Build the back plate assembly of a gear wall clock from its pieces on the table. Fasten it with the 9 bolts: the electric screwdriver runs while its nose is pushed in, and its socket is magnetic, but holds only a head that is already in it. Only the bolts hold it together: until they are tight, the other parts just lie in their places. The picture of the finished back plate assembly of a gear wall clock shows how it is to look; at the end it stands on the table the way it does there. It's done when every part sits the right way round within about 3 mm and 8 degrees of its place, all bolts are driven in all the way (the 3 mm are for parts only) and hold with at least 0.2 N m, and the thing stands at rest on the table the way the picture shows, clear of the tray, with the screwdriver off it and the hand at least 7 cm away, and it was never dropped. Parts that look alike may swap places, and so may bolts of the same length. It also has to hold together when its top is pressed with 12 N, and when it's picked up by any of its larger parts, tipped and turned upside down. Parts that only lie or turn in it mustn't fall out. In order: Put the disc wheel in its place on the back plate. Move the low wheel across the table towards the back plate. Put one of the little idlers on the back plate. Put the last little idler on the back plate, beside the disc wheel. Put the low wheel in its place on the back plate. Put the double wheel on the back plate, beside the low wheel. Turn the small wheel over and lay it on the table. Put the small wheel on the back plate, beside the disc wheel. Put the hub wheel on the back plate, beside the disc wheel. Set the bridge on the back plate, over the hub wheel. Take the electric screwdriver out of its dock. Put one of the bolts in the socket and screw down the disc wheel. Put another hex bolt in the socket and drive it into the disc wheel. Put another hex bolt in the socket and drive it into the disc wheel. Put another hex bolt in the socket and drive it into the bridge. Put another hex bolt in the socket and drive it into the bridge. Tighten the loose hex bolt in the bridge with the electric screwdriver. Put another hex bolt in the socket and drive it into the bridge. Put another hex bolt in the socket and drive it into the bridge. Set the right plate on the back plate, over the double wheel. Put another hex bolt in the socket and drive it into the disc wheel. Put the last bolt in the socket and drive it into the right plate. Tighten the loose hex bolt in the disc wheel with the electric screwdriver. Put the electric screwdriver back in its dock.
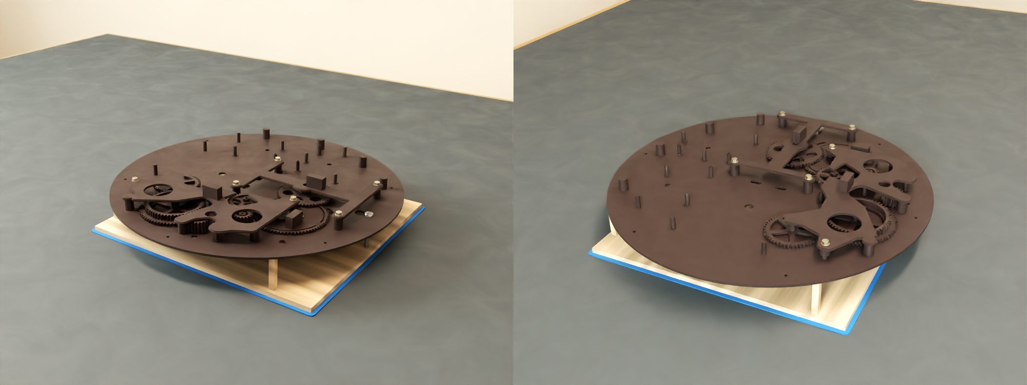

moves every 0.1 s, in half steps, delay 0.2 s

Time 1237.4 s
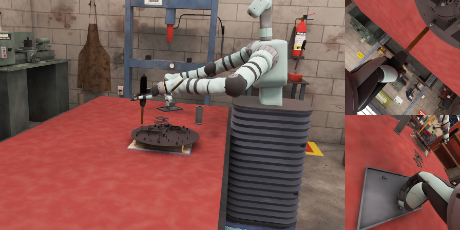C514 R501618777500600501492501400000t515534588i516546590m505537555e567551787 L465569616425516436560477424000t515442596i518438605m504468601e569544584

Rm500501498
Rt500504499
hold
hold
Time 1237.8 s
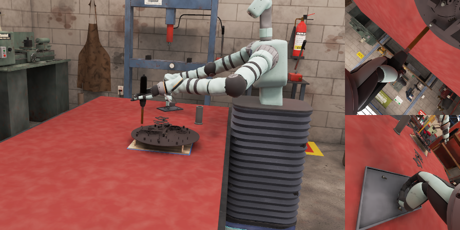C514 R501618777500600501492501400000t515535589i516546590m506538553e567551787 L464569616425516436560477423000t515442596i518438605m504468601e569544584

hold
R506498499
hold
hold
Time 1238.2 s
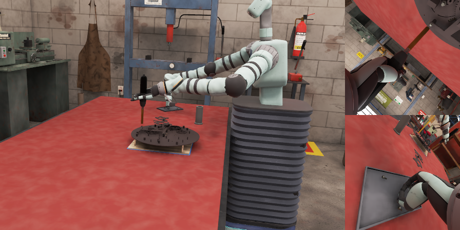C514 R501618777500600501492501400000t515535589i516546590m505538553e567551787 L464569616425516436560477423000t515442596i518438605m504468601e569544584

Ri501496499
hold
hold
hold
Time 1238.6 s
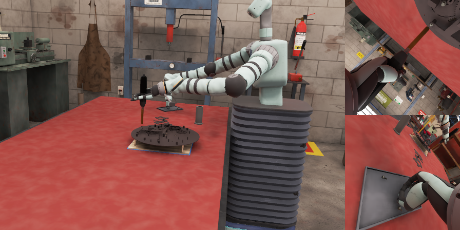C514 R501618777500600501492501400000t515535589i516546590m505538553e567551787 L464569616425516436560477423000t515442596i518438605m504468601e569544584

hold
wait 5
R506494501t501504498 L505488505
R506486499 L506474513502502500500
R507476495501496506500t501505497i500496498 L508470525504504497500
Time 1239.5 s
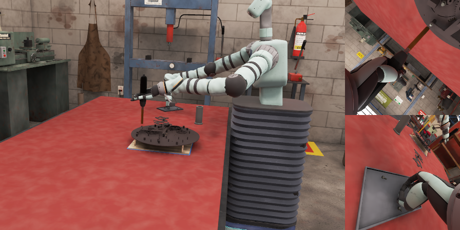C514 R501618777500600501492501400000t515535589i516546591m505538553e567551788 L465569616425516436560477423000t515442596i518438605m504468601e569543584

R514474486502490512500 L511480541509508494500m501506497
R522478472503486518500 L516492560513512492500
R527488457504482522500 L520500574514514489500
R532496446502478524500 L522502582514514489500m501506496
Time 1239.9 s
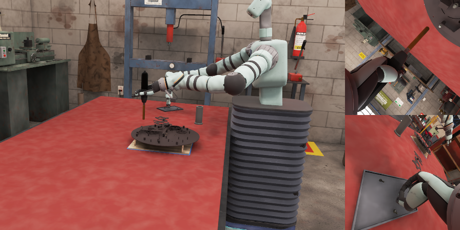C514 R502614774494600503497502400000t515535590i516546591m505538553e575556796 L466566623422521440556479420000t515442596i518438605m504468602e568542584

R535498441501476528500 L524504585514516489500
R537498439499474531500 L525506587516516487500
R536498437499474531500 L523504587516516487500
R535500440497476529500 L523502589516516489500
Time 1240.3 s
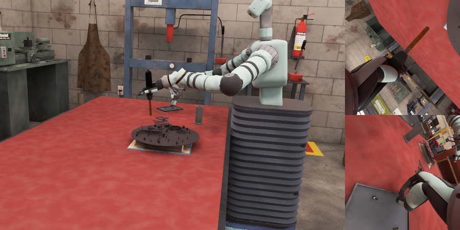C514 R508613762473596502513506401000t515535590i516546591m505538553e585564801 L470568642418533452545484412000t515442596i518438605m504469601e564545589

R533500444494476527500 L525504589516516489500
R530500450494478525500 L525504589516516489500
R527500455496480523500 L525502589516516489500
R524500460495482519500 L527506587516516487500
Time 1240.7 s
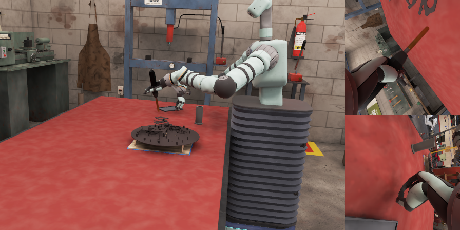C514 R514613749453588494530509405000t515535589i516546591m505538553e593571800 L475570662417544467533491406000t515442596i518438605m504469601e559549596

R522500464493486517500 L526510583516516487500
R521498468494488515500 L524516585516516489500
R518498473496488513500 L523522589516516489500
R513502480496490511500 L522530594516516489500
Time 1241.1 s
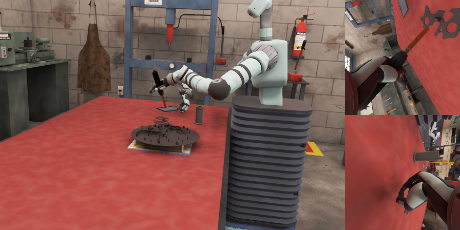C514 R519614740442580484540510409000t515535589i516546591m505538553e598575798 L480573682418555482521500402000t515442596i518438605m504469601e555553604

R508508488495494507500 L520536594514516489500
R503508495 L521538588514516489500
R502508500 L519536578514516489500
R504506501 L519532568513514492500
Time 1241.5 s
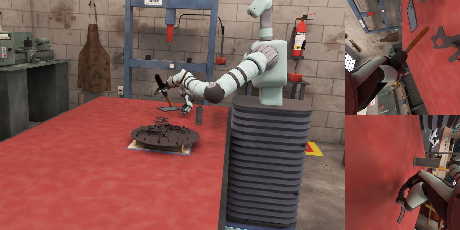C514 R521615736438575478545511411000t515535589i516546591m505538553e600578797 L484581703422562498510510401000t515442596i518438605m504469601e552560617

R504502499 L521534555511510492500
R502502500 L521534541507508495500
R502502498 L523530527
R504500497 L525522516
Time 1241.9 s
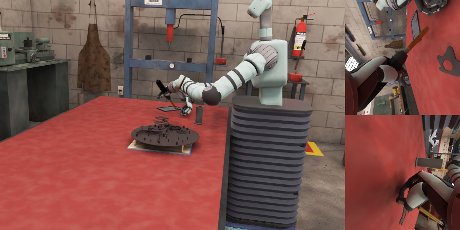C514 R521617736438575478545511411000t515535589i516546591m505538553e601578796 L488590718426566511502518402000t515442596i518438605m504469601e552564625

L522518511t504479483i499508499
L515512506
L509504503
hold
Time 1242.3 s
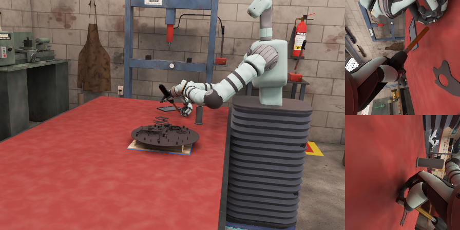C514 R521617736438575478545511411000t515535589i516546591m505538553e601578796 L492596721426566512501519402000t515442596i518438605m504469601e555568628

Li500509499
hold
hold
hold
Lm501505497
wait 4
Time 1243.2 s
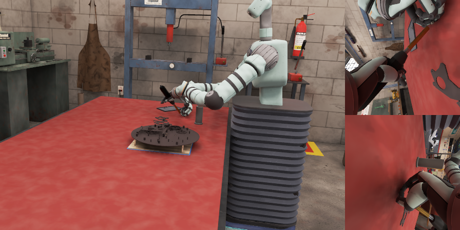C514 R521617736438575478545511411000t515535589i516546591m505538553e601578796 L493596722426567512501519402000t515442596i518438606m504469601e556569628

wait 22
L506498497
L509502494
L510502496
R502496500 L508502501
L506500501
L504498499
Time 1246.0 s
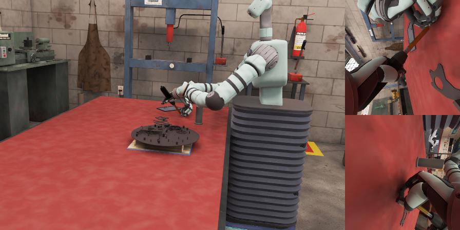C514 R521617736438575478545511411000t515535589i516546591m505538553e601578796 L494597721426566512501519402000t515442596i518438606m504469601e557570627

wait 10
Lt503479482
Li499509498
hold
hold
Lt504480483
